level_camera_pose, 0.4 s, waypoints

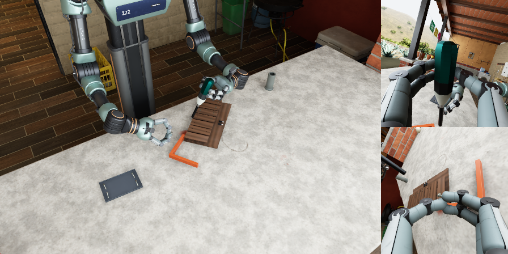R -81 858 822, 85 49 19, -20 64 -74, 0, tips 0 -5 128, 12 4 129, -12 4 130. L 60 675 882, -65 -30 -70, -66 -24 71, 27, tips 0 23 145, 12 -21 147, -12 -22 146. Base. Camera 964, 0 70 71, 100 0 0
R480714456585549519480564426000t500500500i500500500m500500500 L515669471435470430434476571027t500500500i500500500m500500500 B500500500

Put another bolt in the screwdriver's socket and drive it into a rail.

R488715461589541521482573434000t500503498i500497499m500497499 L509668465435461435438477575012t500474488i500522492m500522491
